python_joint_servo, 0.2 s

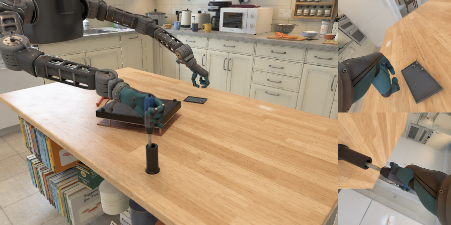R joints 59 40 -67 55 -8 -24 2, 809 -463 191, 60 -74 -31, 77 64 -4, 0, tips 64 96 79, 22 60 93, 5 49 85, -12 56 89. L joints 66 44 -87 67 53 -36 41, 696 325 55, 4 0 -100, -100 0 -4, 2, tips 17 -34 106, 19 -60 107, 7 -44 74, -10 -40 66. Torso joints 363. Base. Camera 1170 -1088 521, -40 84 -38, 90 43 -1
right.servo_j([1.033, 0.697, -1.172, 0.959, -0.132, -0.424, 0.039])
right.gripper.move(0.000)
right.move_thumb(0.064, 0.096, 0.079)
right.move_index(0.022, 0.060, 0.093)
right.move_middle(0.005, 0.049, 0.085)
right.move_ring(-0.012, 0.056, 0.089)
left.servo_j([1.145, 0.763, -1.525, 1.167, 0.930, -0.633, 0.714])
left.gripper.move(0.002)
left.move_thumb(0.017, -0.034, 0.106)
left.move_index(0.019, -0.060, 0.107)
left.move_middle(0.007, -0.044, 0.074)
left.move_ring(-0.010, -0.040, 0.066)
torso.move(0.363)
base.move(0.000, 0.000, 0.000)

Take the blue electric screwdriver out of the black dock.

right.servo_j([1.130, 0.763, -1.259, 1.049, 0.034, -0.476, -0.042])
right.move_thumb(0.065, 0.096, 0.080)
right.move_index(0.022, 0.057, 0.090)
right.move_middle(0.005, 0.049, 0.081)
right.move_ring(-0.012, 0.054, 0.087)
left.servo_j([1.148, 0.765, -1.525, 1.171, 0.931, -0.638, 0.714])
left.move_ring(-0.010, -0.040, 0.067)
torso.move(0.361)
